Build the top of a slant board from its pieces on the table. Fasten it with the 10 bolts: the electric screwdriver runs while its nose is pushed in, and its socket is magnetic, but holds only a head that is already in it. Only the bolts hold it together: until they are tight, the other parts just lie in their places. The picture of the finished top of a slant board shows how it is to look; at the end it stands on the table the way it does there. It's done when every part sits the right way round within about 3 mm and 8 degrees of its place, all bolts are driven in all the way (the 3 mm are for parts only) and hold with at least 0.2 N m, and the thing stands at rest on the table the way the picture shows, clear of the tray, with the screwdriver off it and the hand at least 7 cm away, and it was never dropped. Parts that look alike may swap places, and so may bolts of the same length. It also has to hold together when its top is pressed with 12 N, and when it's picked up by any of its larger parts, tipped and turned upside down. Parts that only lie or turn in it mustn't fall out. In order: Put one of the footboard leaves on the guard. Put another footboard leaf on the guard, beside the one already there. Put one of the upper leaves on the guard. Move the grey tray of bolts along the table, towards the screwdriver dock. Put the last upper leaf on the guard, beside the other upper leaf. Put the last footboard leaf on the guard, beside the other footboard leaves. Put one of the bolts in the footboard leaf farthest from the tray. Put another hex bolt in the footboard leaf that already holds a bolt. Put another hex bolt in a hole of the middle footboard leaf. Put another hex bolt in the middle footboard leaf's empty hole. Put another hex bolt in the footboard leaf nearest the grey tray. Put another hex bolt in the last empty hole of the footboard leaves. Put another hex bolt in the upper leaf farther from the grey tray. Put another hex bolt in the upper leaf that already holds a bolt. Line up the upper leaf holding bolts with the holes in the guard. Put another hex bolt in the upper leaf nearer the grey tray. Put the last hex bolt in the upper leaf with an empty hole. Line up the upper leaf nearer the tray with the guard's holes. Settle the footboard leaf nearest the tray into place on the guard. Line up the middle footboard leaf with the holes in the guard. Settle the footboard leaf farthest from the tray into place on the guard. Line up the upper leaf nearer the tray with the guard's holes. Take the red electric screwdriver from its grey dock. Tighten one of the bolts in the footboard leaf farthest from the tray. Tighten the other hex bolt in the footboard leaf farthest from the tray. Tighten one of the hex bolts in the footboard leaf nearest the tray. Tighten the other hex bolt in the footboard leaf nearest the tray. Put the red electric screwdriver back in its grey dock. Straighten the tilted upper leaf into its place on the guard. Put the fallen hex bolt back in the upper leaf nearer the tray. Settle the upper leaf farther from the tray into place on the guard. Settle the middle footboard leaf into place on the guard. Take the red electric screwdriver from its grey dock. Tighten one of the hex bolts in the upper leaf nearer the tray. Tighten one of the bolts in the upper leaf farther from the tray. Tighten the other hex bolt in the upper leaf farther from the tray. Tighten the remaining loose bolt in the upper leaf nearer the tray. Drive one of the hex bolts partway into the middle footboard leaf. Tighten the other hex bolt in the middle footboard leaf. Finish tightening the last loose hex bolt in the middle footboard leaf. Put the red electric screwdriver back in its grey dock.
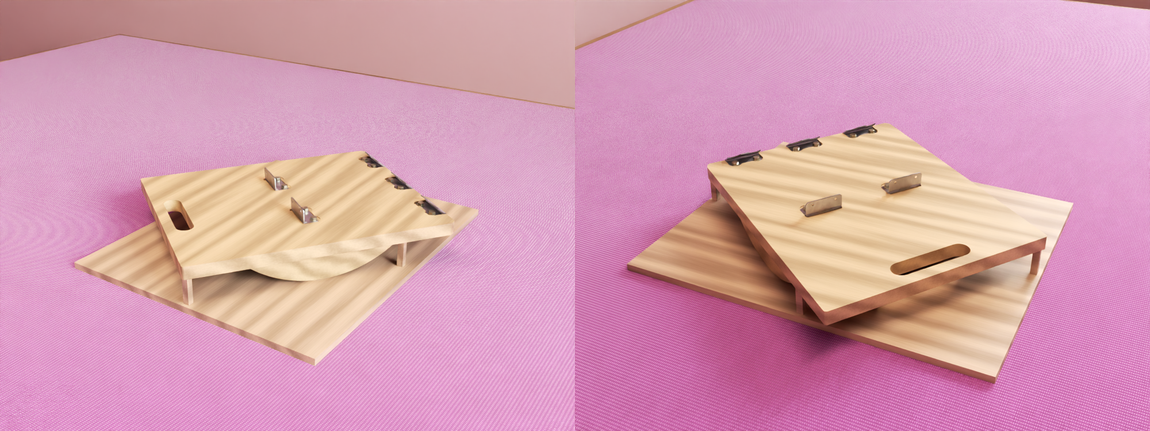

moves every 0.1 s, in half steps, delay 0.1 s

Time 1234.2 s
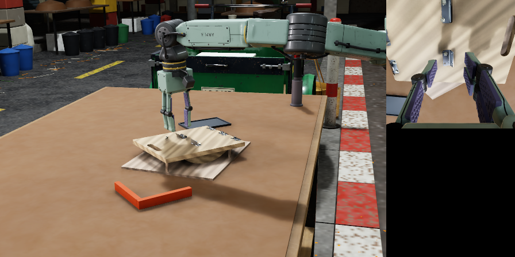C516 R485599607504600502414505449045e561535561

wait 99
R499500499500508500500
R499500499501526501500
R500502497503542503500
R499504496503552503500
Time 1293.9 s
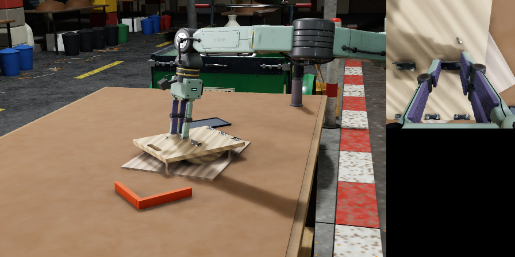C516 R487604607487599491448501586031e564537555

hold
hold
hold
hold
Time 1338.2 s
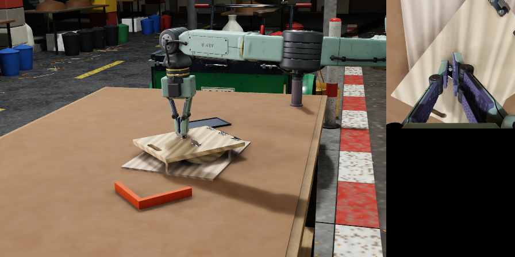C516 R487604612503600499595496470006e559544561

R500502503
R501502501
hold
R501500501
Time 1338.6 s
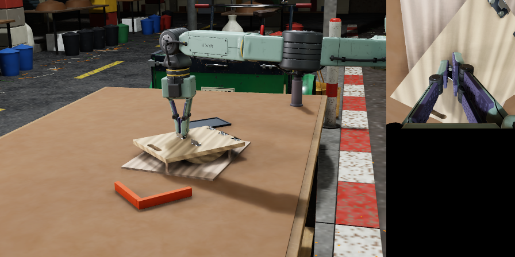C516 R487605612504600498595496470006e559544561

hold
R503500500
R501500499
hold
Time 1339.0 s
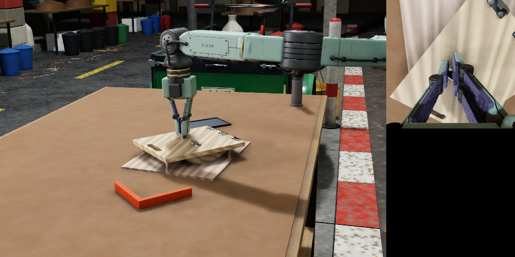C516 R488605612503600499595496470006e559544561

R500502500
hold
R500502500
hold
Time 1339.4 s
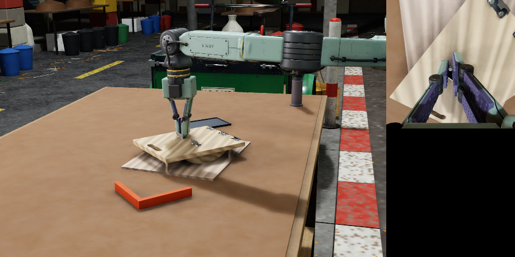C516 R488605612503600499595496470006e559544561

hold
hold
hold
hold
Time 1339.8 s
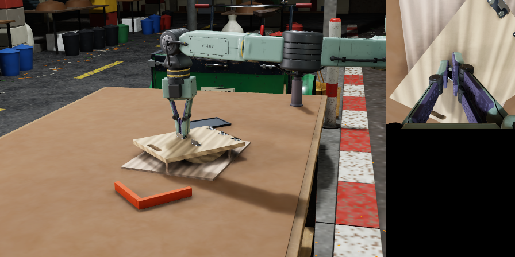C516 R488605612504600499595496470006e559544561

hold
hold
hold
hold
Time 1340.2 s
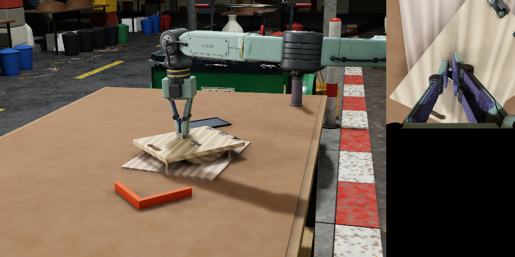C516 R488605612504600499595496470006e559544561

hold
hold
hold
hold
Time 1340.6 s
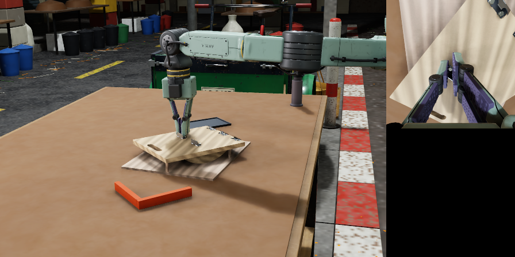C516 R488605612504600499595496470006e559544561

hold
hold
hold
hold
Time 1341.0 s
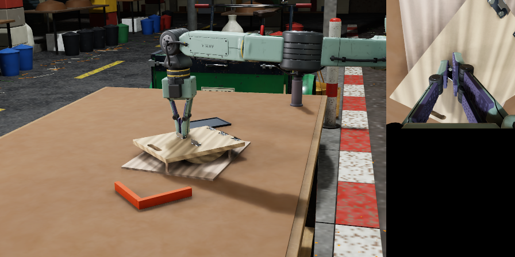C516 R488605612504600499595496470006e559544561

hold
hold
hold
hold
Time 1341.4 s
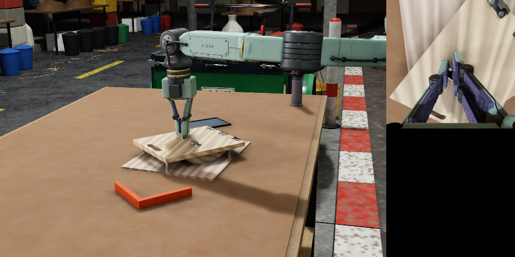C516 R488605612504600499595496470006e559544561

hold
hold
hold
hold
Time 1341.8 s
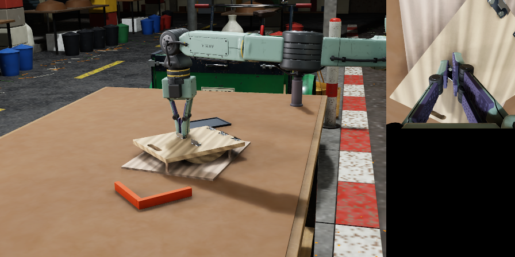C516 R488605612504600499595496470006e559544561

hold
hold
hold
hold
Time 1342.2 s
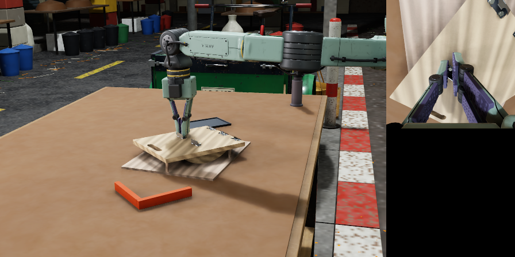C516 R488605612504600499595496470006e559544561

hold
hold
hold
hold
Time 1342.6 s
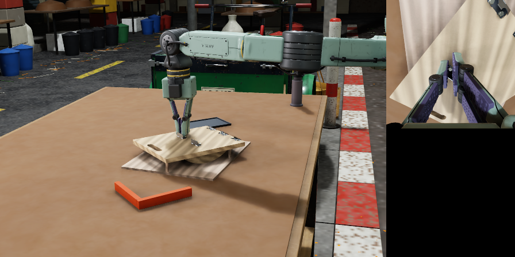C516 R488605612503600499595496470006e559544561

hold
hold
hold
hold
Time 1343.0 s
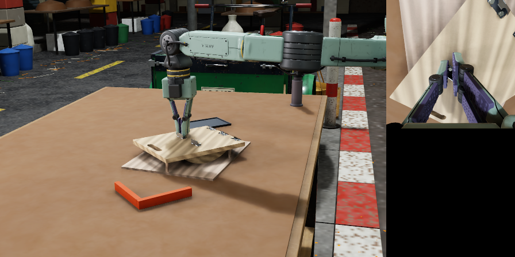C516 R488605612504600499595496470006e559544561

hold
hold
hold
hold
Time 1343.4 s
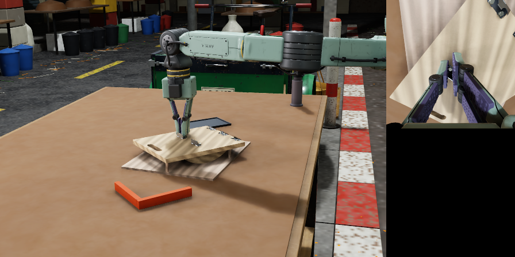C516 R488605612504600499595496470006e559544561

hold
hold
hold
hold
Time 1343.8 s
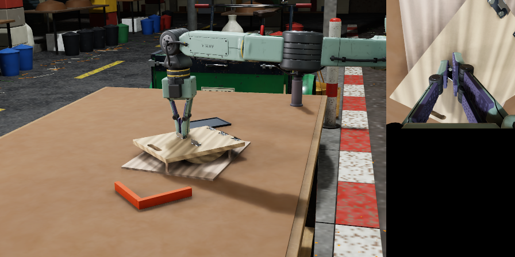C516 R488605612504600499595496470006e559544561

hold
hold
hold
hold
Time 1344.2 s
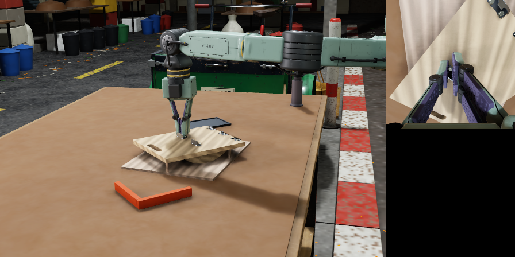C516 R488605612504600499595496470006e559544561

hold
hold
hold
hold
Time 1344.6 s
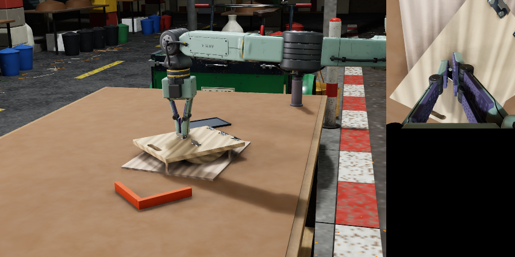C516 R488605612504600499595496470006e559544561

hold
hold
hold
hold
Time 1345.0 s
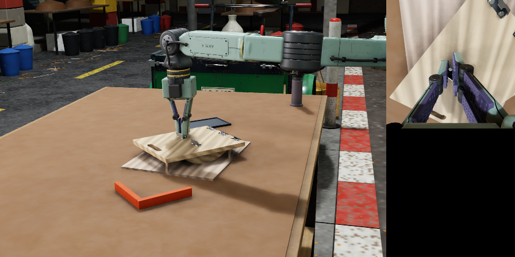C516 R488605612504600499595496470006e559544561

hold
hold
hold
hold
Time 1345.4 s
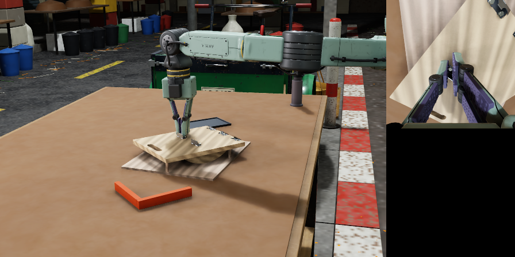C516 R488605612504600499595496470006e559544561

hold
hold
hold
R500502500
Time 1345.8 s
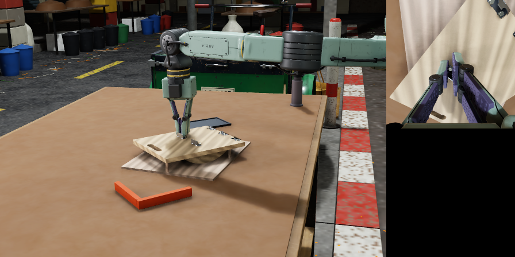C516 R488605612504600499595496470006e559544561

hold
hold
R500502500
hold
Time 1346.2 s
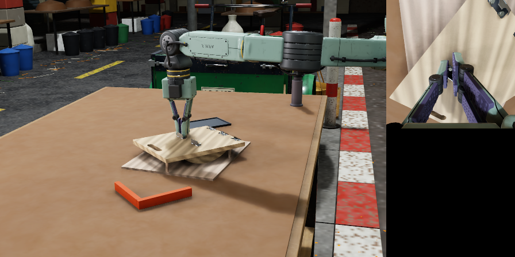C516 R487605612503600499595496470006e559544561

hold
hold
hold
hold
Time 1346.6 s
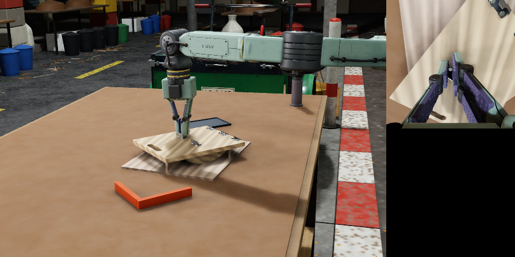C516 R487605612503600498595496470006e559544561

hold
hold
hold
hold
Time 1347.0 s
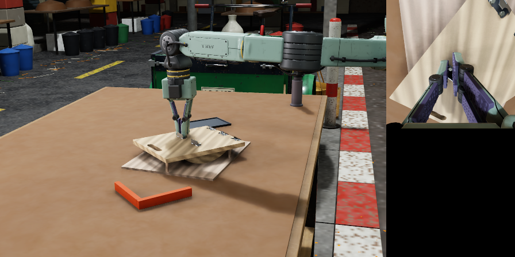C516 R487605612503600498595496470006e559544561

hold
R500500500500500500514
R500500500500500500504
hold
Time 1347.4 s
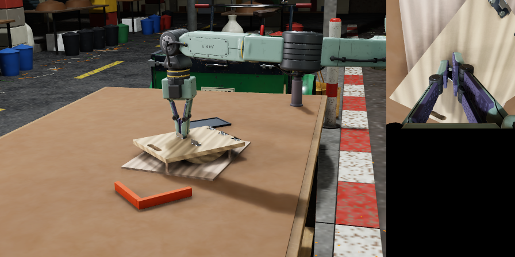C516 R487605612503600498595496470007e559544561

hold
hold
R501498499
R501496499
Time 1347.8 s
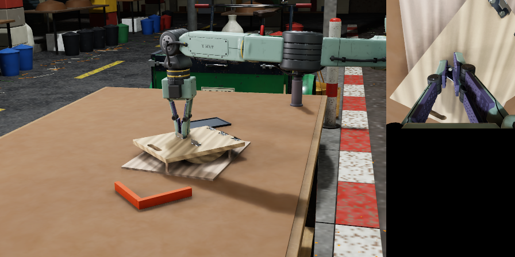C516 R487605612503600498595496470009e559544561

R500492500
R499488501500500500520
R499486501
R500484500500500500540
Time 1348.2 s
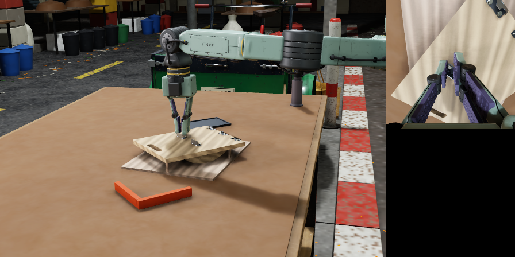C516 R487603612503600498595496470012e559544561

R500486500500500500540
R499488499500500500533
R499492501
R500494500
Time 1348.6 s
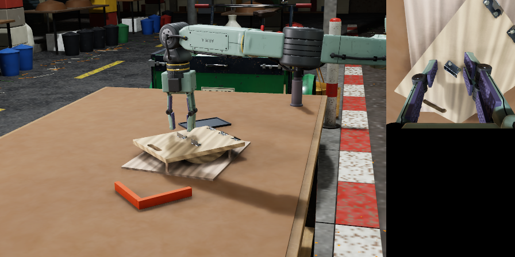C516 R487601612503600498595496470048e559542561

hold
hold
hold
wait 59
R500492500500494500460
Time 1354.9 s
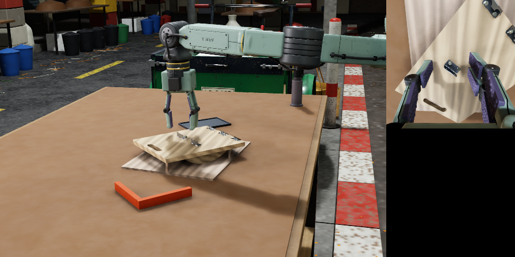C516 R487600612503600498595496470058e560542561

R503478497500484500460
R504472493500464500461
R507482490501438501500
R509494492501420501500
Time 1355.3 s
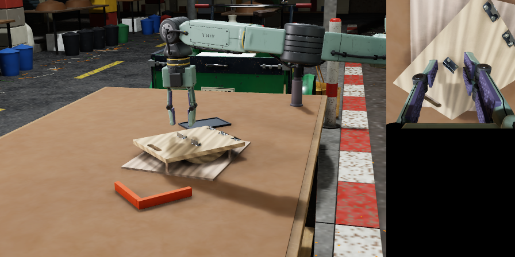C516 R488597611504600499598496483038e560540561

R510500493500412500500
R509500492500412500500
R506500489499412501500
R504500487500410500500
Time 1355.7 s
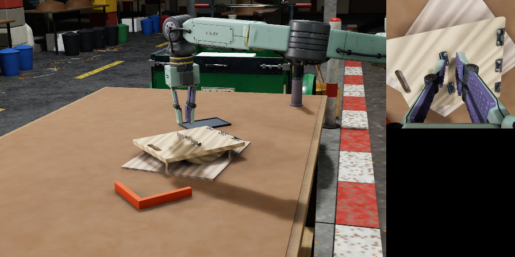C516 R490596610503600501591497542016e562538557

R506500492500410500500
R506500489500412500500
R506500486500412500500
R504500484500412500500
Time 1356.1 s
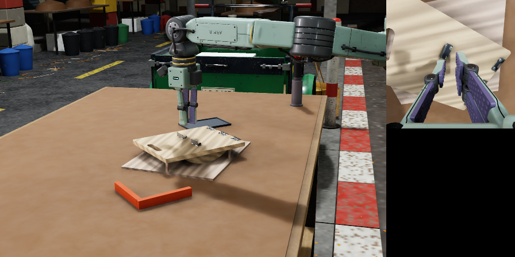C516 R491596607501600502547498588017e565536555

R503500486499410499500
R502500484499412499500
R502500482500412500500
R503500480499412501500
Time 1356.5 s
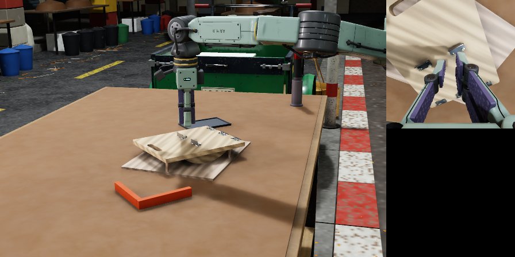C516 R491596604500600502485498599017e567533553

R503500480499412499500
R503502480499412499500
R503500477500410500500
R507498479500410500500
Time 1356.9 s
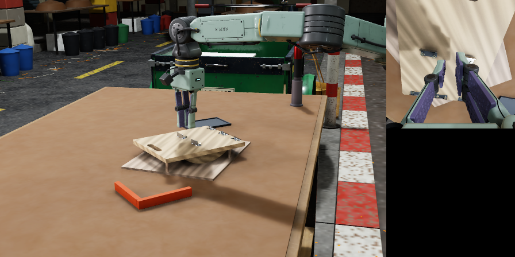C516 R492596600499600500429499570016e569530551

R510498479500410500500
R507498479499412499500
R510500476500412497500
R510502476501412499500
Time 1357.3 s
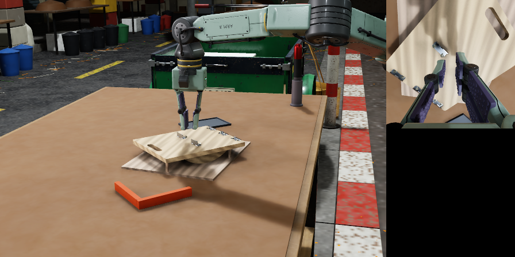C516 R494596595499600500401499513017e572526549

R512506475501412499500
R507514479501430496500
R503526489503462492500
R499528496504484493500
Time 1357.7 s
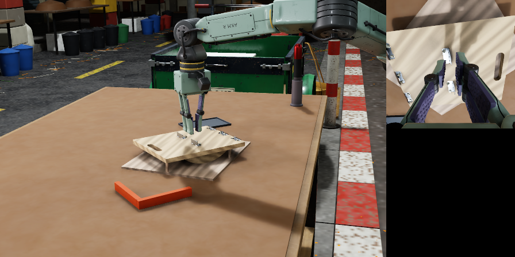C516 R496597590501600500411501455016e574523548

R499514499
hold
R500500500500500500500
hold
